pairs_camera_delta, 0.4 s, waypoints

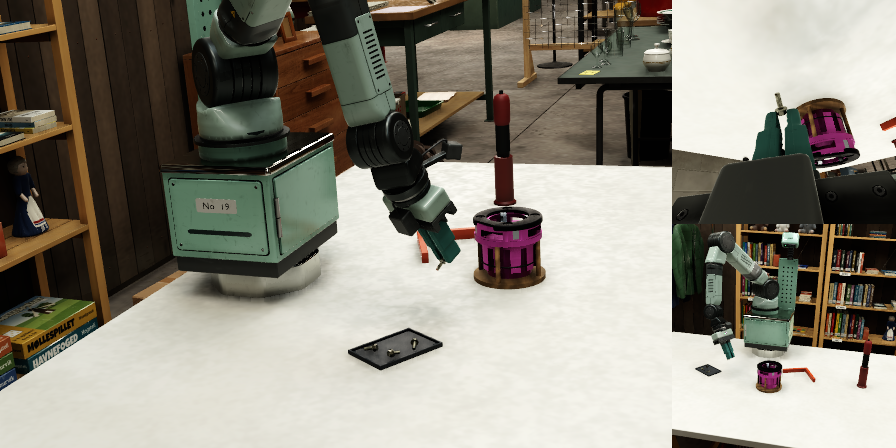R 167 39 1517, 47 70 54, -61 -19 77, 8. Camera 603, -8 -95 -29

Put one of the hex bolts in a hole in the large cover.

position x=+43 y=-54 z=+35 rotation rx=+13.9 ry=-10.2 rz=-19.3 grip=-8
